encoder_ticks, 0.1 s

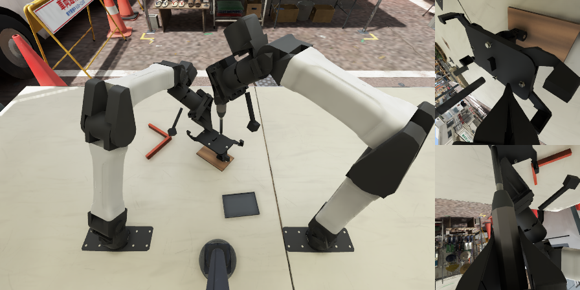R joints 42 5 78 48 90 0, 382 -8 265, 56 51 -66, -67 74 0, 30. L joints 23 32 73 61 43 -14, 402 31 116, -13 -73 -67, 63 46 -63, 0. Camera -85 0 639, 62 0 -78, 0 -100 0
2526,2106,2932,2596,3069,2046,30,2307,2417,2882,2737,2542,1886,0

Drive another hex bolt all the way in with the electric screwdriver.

2526,2116,2925,2592,3072,2046,20,2307,2417,2882,2737,2542,1886,0
